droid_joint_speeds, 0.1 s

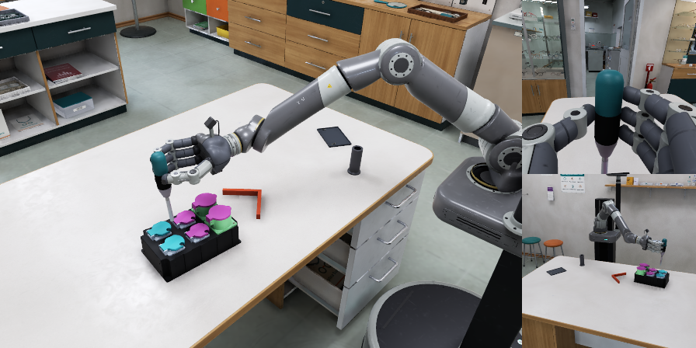R joints -31 51 14 76 108 47 -66, 640 690 298, 24 97 -8, 97 -24 0, 30, tips 0 -29 176, 30 24 177, 0 24 178, -30 24 178. Torso joints 680. Base. Camera -129 1197 915, 55 -61 -57, -74 -67 1

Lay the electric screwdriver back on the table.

[0.10, -0.27, -0.40, 0.00, -1.60, 0.43, 1.20, 0.90, 0.000, 0.000, 0.000, 0.000, 0.000, 0.000, 0.000, 0.000, 0.000, 0.000, 0.000, 0.000, 0.000, 0.000, 0.000, 0.00]
